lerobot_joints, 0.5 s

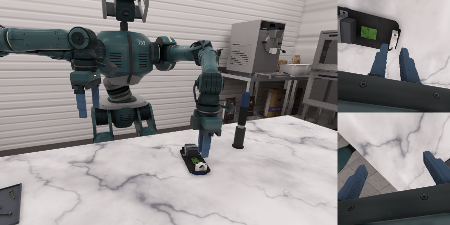R joints 96 51 -90 113 -84 93 -3, 415 -197 187, 0 0 -100, 91 -41 0, 96. L joints 94 7 -120 44 -64 73 109, 616 111 82, 1 -1 -100, 97 -23 1, 21. Torso joints 341. Base. Camera 1051 -213 373, -86 40 -31, 41 91 4
{"right_j1.pos": 96.1, "right_j2.pos": 50.5, "right_j3.pos": -89.9, "right_j4.pos": 113.3, "right_j5.pos": -84.3, "right_j6.pos": 93.0, "right_j7.pos": -2.7, "right_grip.pos": 87, "left_j1.pos": 94.3, "left_j2.pos": 6.9, "left_j3.pos": -120.5, "left_j4.pos": 43.7, "left_j5.pos": -64.4, "left_j6.pos": 72.6, "left_j7.pos": 108.6, "left_grip.pos": 19, "t1.pos": 340.7, "forward.pos": 0.0, "left.pos": 0.0, "turn_left.pos": 0.0}

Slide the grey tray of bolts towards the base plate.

{"right_j1.pos": 91.2, "right_j2.pos": 56.4, "right_j3.pos": -92.0, "right_j4.pos": 98.6, "right_j5.pos": -89.3, "right_j6.pos": 88.9, "right_j7.pos": -1.2, "right_grip.pos": 100, "left_j1.pos": 93.6, "left_j2.pos": 6.7, "left_j3.pos": -120.6, "left_j4.pos": 43.1, "left_j5.pos": -64.5, "left_j6.pos": 72.2, "left_j7.pos": 108.4, "left_grip.pos": 19, "t1.pos": 346.3, "forward.pos": 0.0, "left.pos": 0.2, "turn_left.pos": 0.0}
